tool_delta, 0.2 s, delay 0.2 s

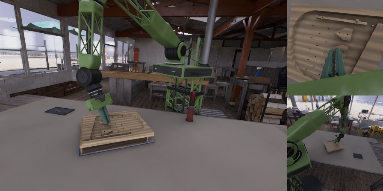R -156 322 621, 39 90 -19, -66 13 -74, 6. Base. Camera 379, 1 26 96, 100 -5 0

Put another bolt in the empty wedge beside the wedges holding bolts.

R499501503500500500494
